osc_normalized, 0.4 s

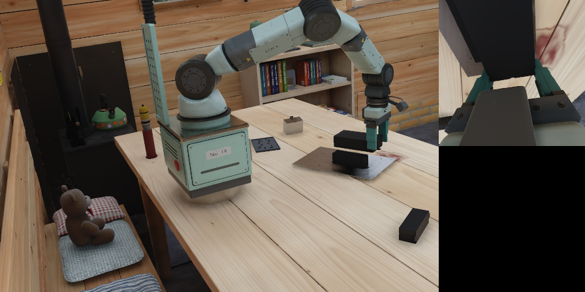R 542 -141 82, 0 0 -100, 90 44 0, 72. Camera -417 -1296 622, 32 89 -33, 92 -37 -11

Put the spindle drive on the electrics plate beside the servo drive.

[0.007, -0.004, -0.068, -0.006, -0.003, -0.007, -0.32]
